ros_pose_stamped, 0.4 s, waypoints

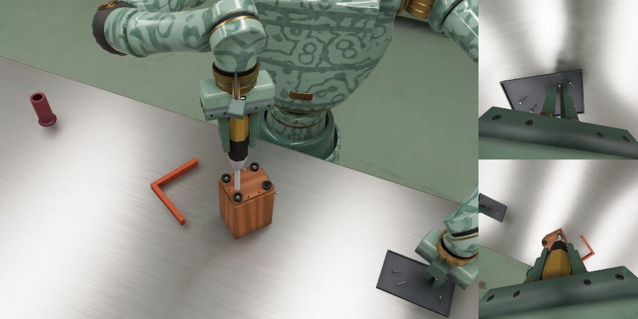R 538 -108 324, 13 5 -99, 38 -92 0, 33. L 587 308 15, 0 0 -100, 63 77 0, 10. Base. Camera 1066 -32 933, -62 -9 -78, -14 99 0
right_pose: {position: {x: 0.5377, y: -0.1079, z: 0.3241}, orientation: {x: -0.979, y: -0.194, z: -0.067, w: 0.011}}
right_gripper: {position: 0.0335}
left_pose: {position: {x: 0.5874, y: 0.3076, z: 0.0153}, orientation: {x: -0.335, y: -0.942, z: -0.001, w: 0.001}}
left_gripper: {position: 0.0100}
base: {forward: 0.0000, left: 0.0000, turn_left: 0.000}

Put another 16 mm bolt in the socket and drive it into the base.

right_pose: {position: {x: 0.5372, y: -0.1079, z: 0.3255}, orientation: {x: -0.978, y: -0.195, z: -0.068, w: 0.013}}
right_gripper: {position: 0.0000}
left_pose: {position: {x: 0.5871, y: 0.3075, z: 0.0141}, orientation: {x: -0.335, y: -0.942, z: -0.001, w: 0.000}}
left_gripper: {position: 0.0069}
base: {forward: 0.0000, left: -0.0002, turn_left: 0.000}
